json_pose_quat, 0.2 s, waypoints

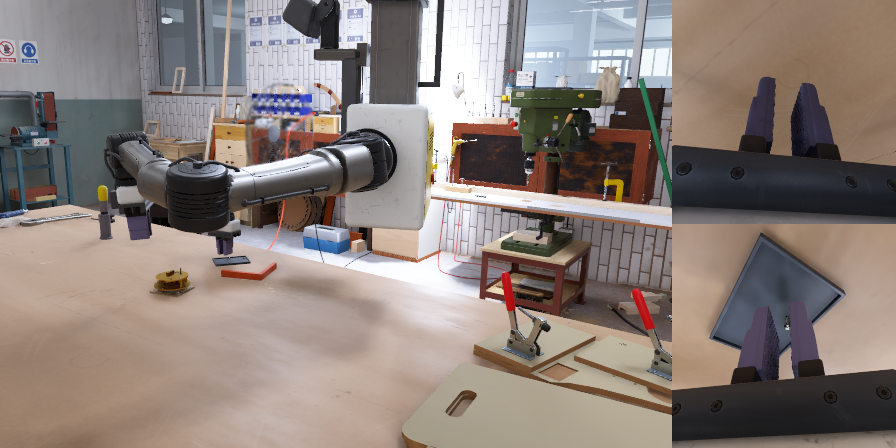R 583 -336 40, 0 1 -100, 97 -24 -1, 13. L 490 329 262, -8 -3 -100, -34 94 0, 17. Base. Camera -160 1422 557, 20 -95 -22, -98 -21 1
{"right": {"position": [0.583, -0.336, 0.040], "rotation": [0.005, -0.789, -0.615, -0.001], "gripper": 0.013}, "left": {"position": [0.490, 0.329, 0.262], "rotation": [0.041, 0.173, -0.984, 0.006], "gripper": 0.017}, "base": [0.000, 0.000, 0.000]}

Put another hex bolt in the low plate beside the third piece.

{"right": {"position": [0.584, -0.337, 0.033], "rotation": [0.003, -0.807, -0.591, -0.003]}}
